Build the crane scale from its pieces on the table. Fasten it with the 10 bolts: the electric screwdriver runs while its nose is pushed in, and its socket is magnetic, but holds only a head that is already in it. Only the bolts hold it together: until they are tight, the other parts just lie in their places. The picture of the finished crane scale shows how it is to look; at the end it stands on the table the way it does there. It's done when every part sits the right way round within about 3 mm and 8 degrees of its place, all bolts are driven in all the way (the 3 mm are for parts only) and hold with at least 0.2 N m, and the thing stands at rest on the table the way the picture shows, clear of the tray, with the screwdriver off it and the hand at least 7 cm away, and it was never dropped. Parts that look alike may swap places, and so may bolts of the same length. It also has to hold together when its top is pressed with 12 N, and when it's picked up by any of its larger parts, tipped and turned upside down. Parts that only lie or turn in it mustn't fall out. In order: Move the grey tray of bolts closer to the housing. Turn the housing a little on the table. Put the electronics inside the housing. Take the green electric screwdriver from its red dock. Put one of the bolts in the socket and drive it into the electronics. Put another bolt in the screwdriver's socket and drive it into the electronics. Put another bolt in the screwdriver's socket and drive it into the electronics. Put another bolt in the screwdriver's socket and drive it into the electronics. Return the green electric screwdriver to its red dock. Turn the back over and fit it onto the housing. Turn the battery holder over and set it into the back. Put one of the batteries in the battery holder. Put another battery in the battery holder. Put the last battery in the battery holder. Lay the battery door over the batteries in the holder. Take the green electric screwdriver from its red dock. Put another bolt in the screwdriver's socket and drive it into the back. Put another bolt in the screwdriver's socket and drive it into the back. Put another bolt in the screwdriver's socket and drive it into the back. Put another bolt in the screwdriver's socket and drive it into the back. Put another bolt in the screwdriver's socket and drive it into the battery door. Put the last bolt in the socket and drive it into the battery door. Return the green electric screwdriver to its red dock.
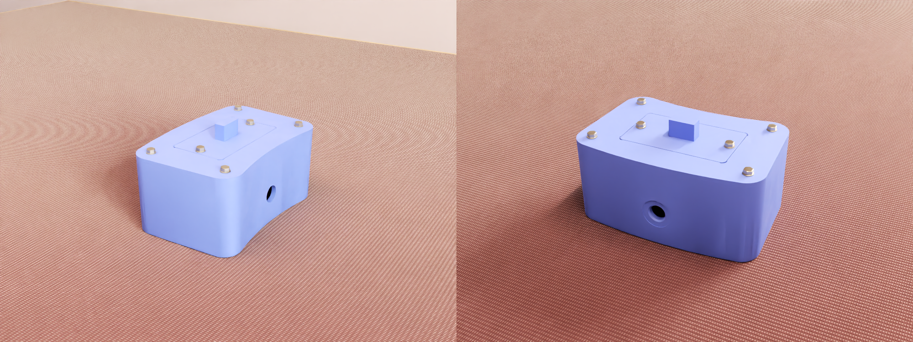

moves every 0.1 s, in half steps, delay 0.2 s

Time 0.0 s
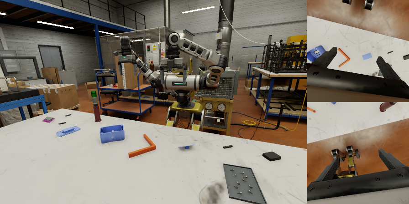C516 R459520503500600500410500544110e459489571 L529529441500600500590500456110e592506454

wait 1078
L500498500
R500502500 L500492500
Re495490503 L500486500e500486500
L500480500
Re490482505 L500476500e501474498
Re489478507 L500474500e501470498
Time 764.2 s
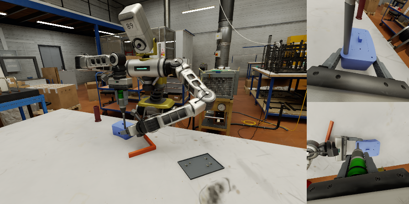C516 R462549425500600499409500541034e403497465 L464589433436542565571500570081e565546419

hold
hold
hold
hold
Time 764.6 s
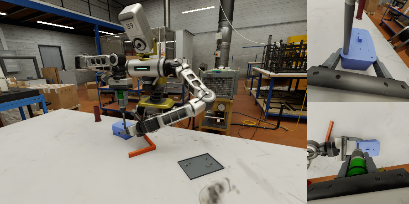C516 R462549425500600499409500541034e403497465 L464589433436542565571500570081e565546419

hold
hold
hold
hold
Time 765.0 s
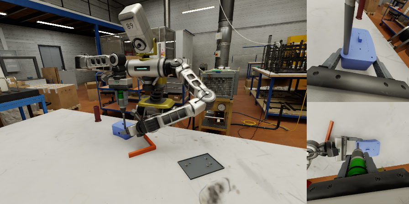C516 R462549425500600499409500540034e403497465 L464589433436542565571500570081e565546419

hold
Re498554493
hold
hold
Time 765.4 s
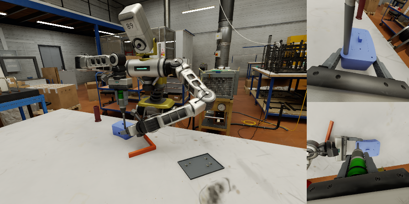C516 R462549425500600499409500541034e403501465 L464589433436542565571500570081e565546419

hold
hold
hold
hold
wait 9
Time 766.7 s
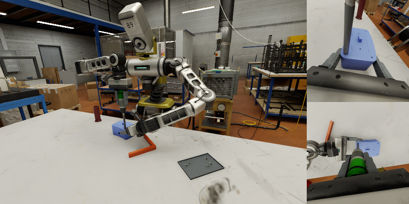C516 R462549425500600499409500542034e403503464 L464589433436542565571500570081e565546419

hold
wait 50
R500504500
R500496500
R500482500
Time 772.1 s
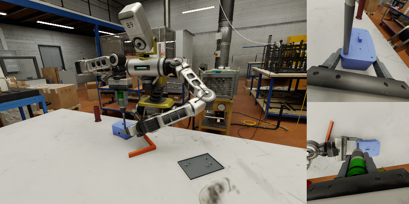C516 R462549425500600499409500542034e403503464 L464589433436542565571500570081e565546419

R500466500
R500452500
R501462498
R501478498 L500506500500500500519
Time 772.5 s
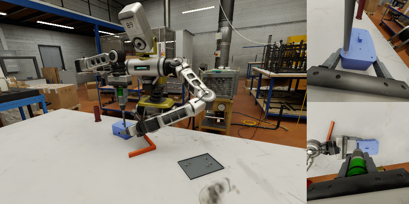C516 R462543425500600499409500541034e403500464 L464589433436542565571500570081e565546419

R501490498
hold
hold
L503500500
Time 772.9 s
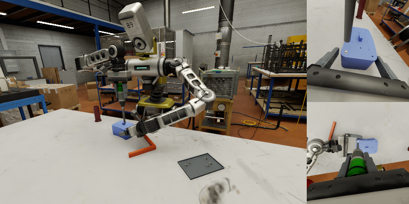C516 R463540424500600499409500541034e404498464 L464590433436542565571499570100e565546419

R500498500 L505498497
L509492492
L517482483
L527474471498500499500
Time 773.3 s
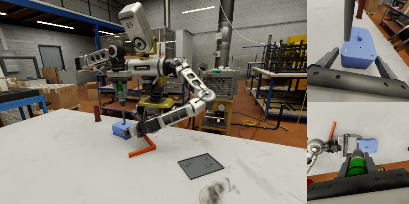C516 R463540424500600499409500541034e404498464 L465589432436542565571500570100e566545419

L535470459498496499500
L537470447498488496460
L532476435496472489460
L526484423493458484460
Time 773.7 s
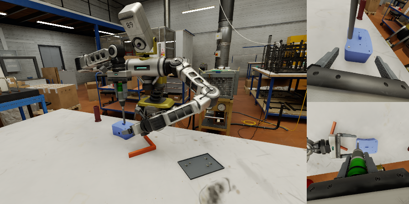C516 R462540424500600499409500541034e404498464 L472583424434544562568499573098e572541419

L523490414491446482460
L523494412491440479460
L524496410491440479482
L527496410491440479500
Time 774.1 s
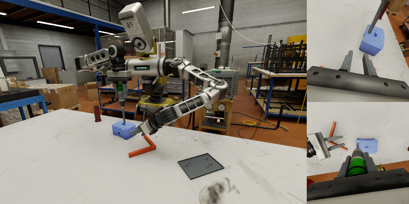C516 R463540424500600499409500541034e404498464 L477581406424556532537497593018e581532421

L530496410495440478500
L530494410501440477500
L530492412504438477500
L533494415507438477500
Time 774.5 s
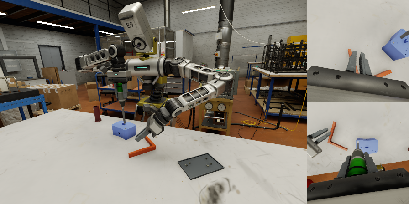C516 R462540424500600499409500541034e404498464 L483580387428569497493498600010e585524421

L536496423508438478500e485480484
L541500433508438478500
L549502445510438479500
L558504460513438482500
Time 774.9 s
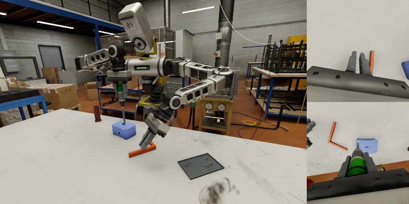C516 R462540424500600499409500541034e404498464 L491579370448581472450498586010e583520418

L568506476516438485500
L573506491519438487500
L579510506520438488500
L579512518522440490500
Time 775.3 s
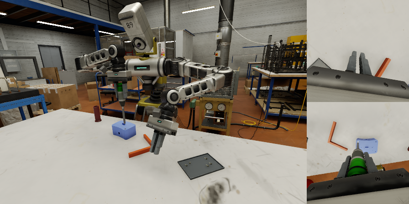C516 R462540424500600499409500541034e404498464 L505580364473589464417497555010e583519418

L581512525523440491500
L583512526522440493500
L583512526522440495500e524486518
L581512525523440501500
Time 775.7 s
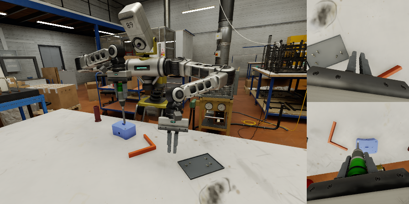C516 R462540424500600499409500541034e404498464 L522583369494596471401498513010e587518421

L580512523523440504500
L580514526525440505500
L577514526523440507500
L570516523520446507500
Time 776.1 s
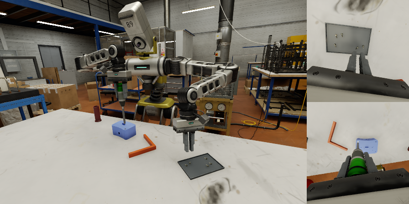C516 R462540424500600499409500541034e404498464 L540585374501599488405497468010e593516426

L554526520515458505500
L536532513510474503500
L519530506506488500500
L507520501
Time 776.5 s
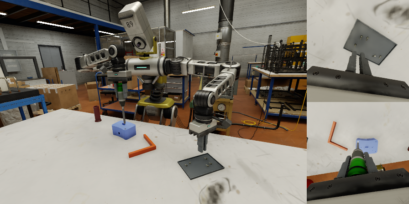C516 R462540424500600499409500541034e404498464 L551590378500600499420499440010e598515430

L502510501500500500500
hold
hold
hold
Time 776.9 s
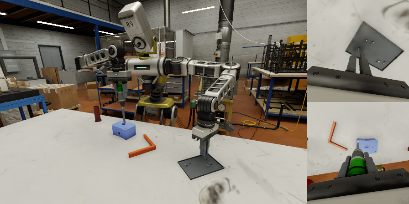C516 R462540424500600499409500541034e404498464 L553593378500600500421500438010e597515430

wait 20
L500504500500502500500
L500508500500504500500
L500514500500506500500
L502516501500506500500
